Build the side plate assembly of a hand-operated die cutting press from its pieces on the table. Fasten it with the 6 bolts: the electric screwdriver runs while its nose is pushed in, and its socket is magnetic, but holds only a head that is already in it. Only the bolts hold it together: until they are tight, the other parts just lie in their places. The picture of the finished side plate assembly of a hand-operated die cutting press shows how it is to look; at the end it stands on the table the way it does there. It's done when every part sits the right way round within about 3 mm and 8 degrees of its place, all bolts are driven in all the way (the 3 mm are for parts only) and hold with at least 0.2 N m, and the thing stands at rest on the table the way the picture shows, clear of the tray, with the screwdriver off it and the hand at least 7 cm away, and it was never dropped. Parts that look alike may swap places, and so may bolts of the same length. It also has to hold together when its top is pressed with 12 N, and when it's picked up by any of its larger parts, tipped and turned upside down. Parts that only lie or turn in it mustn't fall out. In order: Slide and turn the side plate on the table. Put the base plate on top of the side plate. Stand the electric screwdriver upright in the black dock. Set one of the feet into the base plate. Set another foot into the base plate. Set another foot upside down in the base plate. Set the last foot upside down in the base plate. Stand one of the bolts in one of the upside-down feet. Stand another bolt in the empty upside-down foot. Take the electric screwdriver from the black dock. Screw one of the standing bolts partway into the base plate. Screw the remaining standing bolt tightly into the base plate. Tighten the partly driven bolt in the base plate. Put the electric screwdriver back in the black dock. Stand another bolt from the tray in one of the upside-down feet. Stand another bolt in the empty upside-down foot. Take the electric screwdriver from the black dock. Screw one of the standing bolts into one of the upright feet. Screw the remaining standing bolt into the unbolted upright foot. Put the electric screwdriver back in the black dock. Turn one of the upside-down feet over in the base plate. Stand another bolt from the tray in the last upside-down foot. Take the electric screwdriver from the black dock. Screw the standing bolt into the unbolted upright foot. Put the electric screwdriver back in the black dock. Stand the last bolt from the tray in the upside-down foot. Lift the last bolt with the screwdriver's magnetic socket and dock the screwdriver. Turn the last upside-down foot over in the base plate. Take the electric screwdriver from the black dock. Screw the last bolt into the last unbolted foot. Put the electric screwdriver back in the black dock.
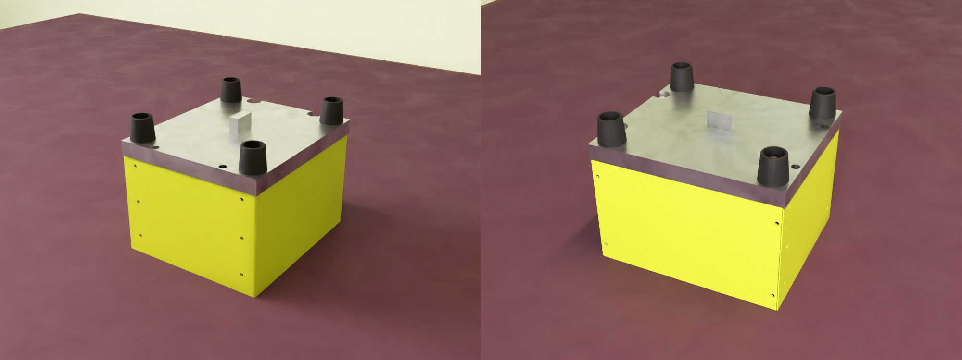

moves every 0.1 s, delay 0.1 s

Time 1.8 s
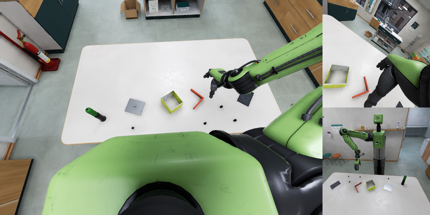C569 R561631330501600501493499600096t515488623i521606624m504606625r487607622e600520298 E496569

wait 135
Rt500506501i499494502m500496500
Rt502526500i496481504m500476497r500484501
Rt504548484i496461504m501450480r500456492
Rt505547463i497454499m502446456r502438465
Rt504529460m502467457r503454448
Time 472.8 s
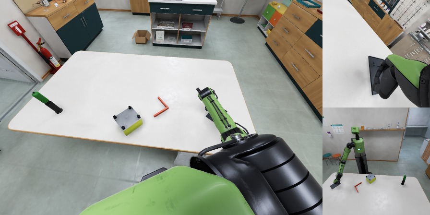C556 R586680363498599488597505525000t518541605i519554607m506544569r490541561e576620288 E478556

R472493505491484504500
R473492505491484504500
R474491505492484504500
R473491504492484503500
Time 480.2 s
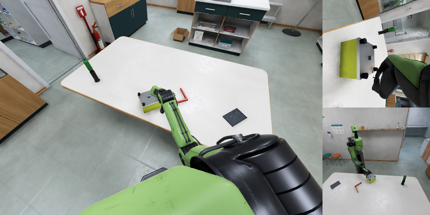C556 R498655381532574559413499549000t518541605i519554607m506544569r490541561e533634278 E478556

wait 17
R499500500
R499501500
R499503499
R499505497
R499507496500499500500
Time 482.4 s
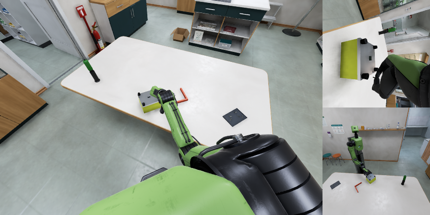C556 R498656381532574559413499549000t518541605i519554607m506544569r490541561e532634278 E478556

R500508497
R500508498
R500506499499500500500
R499504500
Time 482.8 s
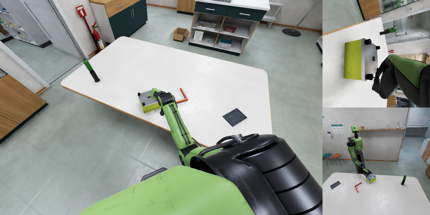C556 R498659380532574559412499548000t518541605i519554607m506544569r490541561e533635276 E478556

R499502501
R499501501
R500500501
hold
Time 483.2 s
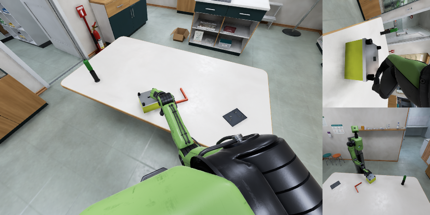C556 R497660380532575559412500548000t518541605i519554607m506544569r490541561e532635276 E478556

hold
hold
hold
hold
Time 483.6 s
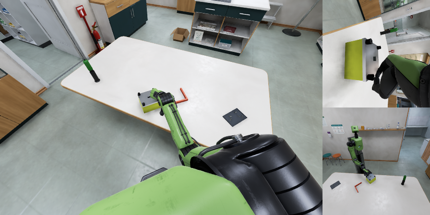C556 R498660380532574559412500548000t518541605i519554607m506544569r490541561e532635276 E478556

hold
hold
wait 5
R500501502
R500502504
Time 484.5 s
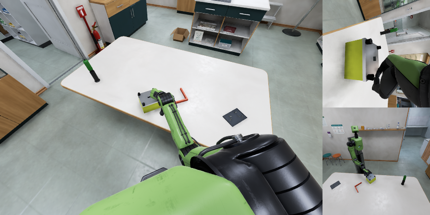C556 R498660380532574559412500548000t518541605i519554607m506544569r490541561e532635276 E478556

R500501504
R500501503501499499500
R500500501505497498500
R499500499508495496500
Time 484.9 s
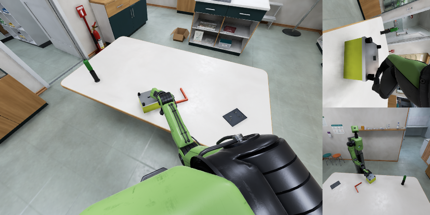C556 R498661382532574559412500548000t518541605i519554607m506544569r490541561e532634277 E478556

R499500498509494495500
R499500498510494495500
R499500498510495496500
R499501498509495496500
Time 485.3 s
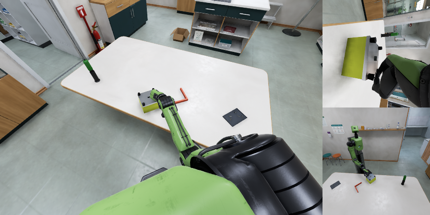C556 R497660382531564571409500540000t518541605i519554607m506544569r490541561e533635273 E478556

R499501498510495496500
R499501497510496496500
R499500498510496497500
R499500498510497497500
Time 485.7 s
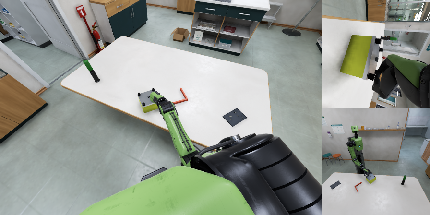C556 R497660381529551581406500534000t518541605i519554607m506544569r490541561e534637268 E478556

R500501498510497497500
R500501497510497497500
R500501497509497496500
R500501498509498497500
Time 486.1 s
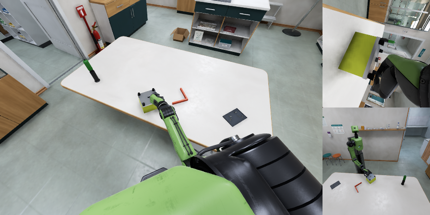C556 R497660381527537589405500530000t518541605i519554607m506544569r490541561e535637264 E478556

hold
hold
hold
hold
hold
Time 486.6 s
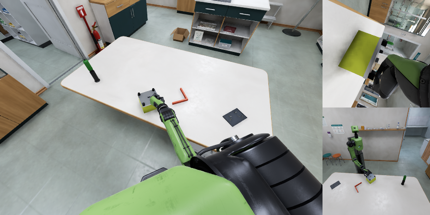C556 R497660380527529592404500528000t518541605i519554607m506544569r490541561e536637263 E478556

hold
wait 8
Rt500499500i500501500
Rt500498500i500502500
Rt500496500i500504500
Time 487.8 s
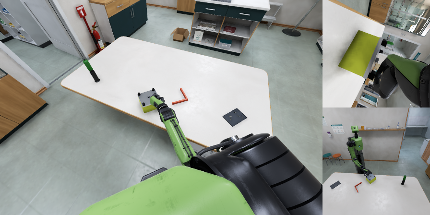C556 R497660380527529592404500528000t518540605i519554607m506544569r490541561e536637263 E478556

Rt500493501i499507500m500500502r500500502
Rt500494501r500499503
Ri499504501m500500502r500499504
Rt499497500m500500502
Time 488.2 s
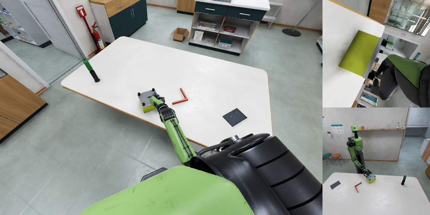C556 R497660380527529592404500528004t518534606i518561607m506544570r490540564e536637263 E478556

R500500502502500499500t500498500i500501500m500500502
R501500504503500499500t500498500i500501500m500500502
R502499507505499498500m500500502
R503498509507499498500
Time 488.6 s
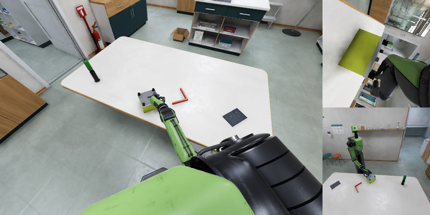C556 R497659381527526593404500528007t518531606i518562608m506543573r490540566e536637263 E478556

R502499509506499498500
R502499507505500499500
R501499504503500499500
hold
